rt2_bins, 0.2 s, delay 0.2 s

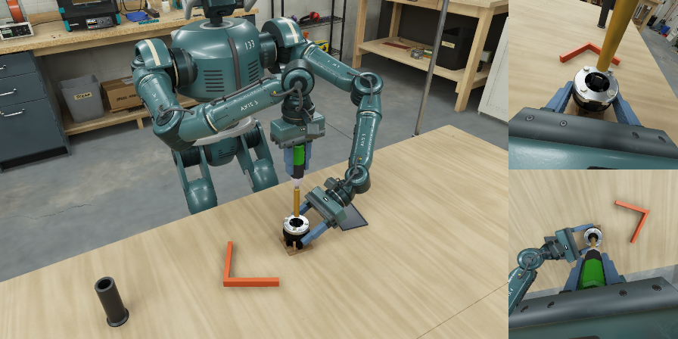R 524 -28 249, 0 0 -100, -2 -100 0, 30. L 523 -23 47, 0 -89 -45, -100 0 0, 69. Base. Camera 1119 -418 721, -75 35 -56, 46 89 -5

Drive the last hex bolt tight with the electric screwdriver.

0 125 125 129 128 128 128 232 128 128 128 128 128 128 127 128 128 128
